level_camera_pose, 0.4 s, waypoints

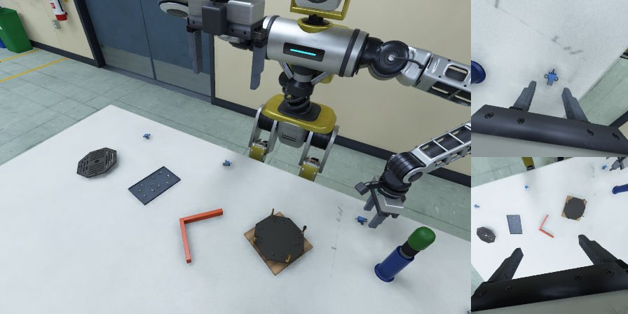R -11 195 435, 0 100 0, 88 0 -47, 110. L 436 626 427, 0 100 0, 15 0 99, 52. Base. Camera 658, 3 68 73, 100 -4 0
R497549359500600500588500453110 L609656357500600500515500599052 B500500500

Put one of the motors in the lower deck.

R497549359500600500587500452110 L609661357500600500515500599027
